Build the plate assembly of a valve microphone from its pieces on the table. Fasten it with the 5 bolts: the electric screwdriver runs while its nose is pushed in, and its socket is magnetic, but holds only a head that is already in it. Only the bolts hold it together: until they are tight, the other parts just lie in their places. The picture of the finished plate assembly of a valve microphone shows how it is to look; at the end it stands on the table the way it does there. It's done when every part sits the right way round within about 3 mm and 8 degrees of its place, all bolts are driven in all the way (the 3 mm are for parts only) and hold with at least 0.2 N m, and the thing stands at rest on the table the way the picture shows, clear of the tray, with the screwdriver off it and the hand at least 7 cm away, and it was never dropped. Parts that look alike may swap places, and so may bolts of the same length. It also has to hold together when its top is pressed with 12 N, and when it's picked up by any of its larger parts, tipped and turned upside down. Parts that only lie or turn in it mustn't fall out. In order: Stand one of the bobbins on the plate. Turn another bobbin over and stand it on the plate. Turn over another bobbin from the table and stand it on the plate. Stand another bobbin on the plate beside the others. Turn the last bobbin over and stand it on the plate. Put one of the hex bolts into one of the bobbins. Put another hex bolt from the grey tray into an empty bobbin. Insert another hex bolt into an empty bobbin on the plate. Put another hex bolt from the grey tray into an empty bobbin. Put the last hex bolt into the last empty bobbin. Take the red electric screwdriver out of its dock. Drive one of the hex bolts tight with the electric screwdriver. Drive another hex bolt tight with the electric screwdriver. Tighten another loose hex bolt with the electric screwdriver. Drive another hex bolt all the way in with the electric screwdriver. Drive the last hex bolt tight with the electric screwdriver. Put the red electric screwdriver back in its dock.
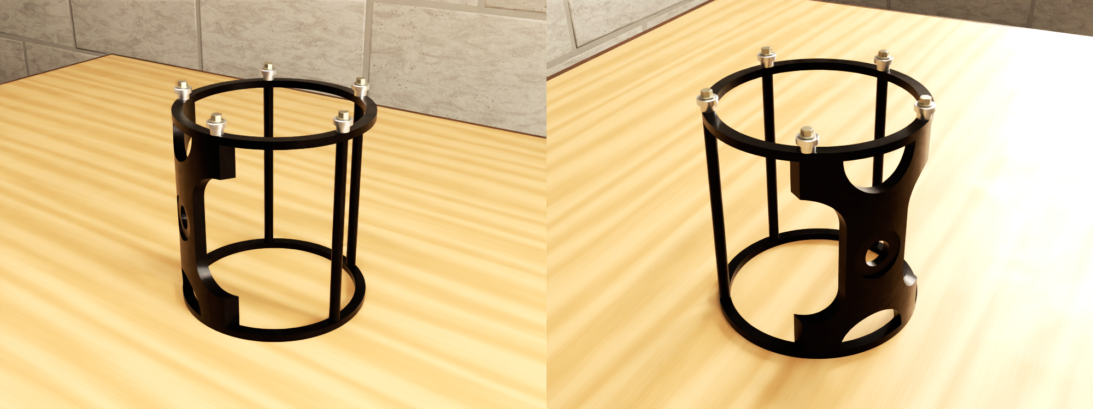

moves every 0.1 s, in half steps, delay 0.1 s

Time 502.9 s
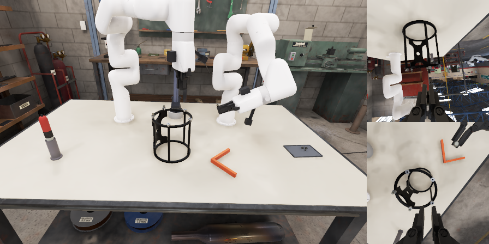C528 R501555427500600500550500413013e424504500 L539580428407536501495491401004e575500514

L402468493510496525500
L408474494509496521500
L410480496509496519500
L424486497505496512500
L434492499504498506500
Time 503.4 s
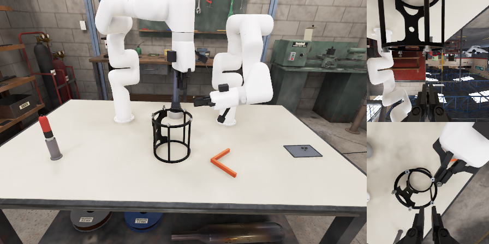C528 R501555427500600500550500413013e424504500 L514572426401517501499500400004e573500513

L452496499
L464500502
L480500501
hold
hold
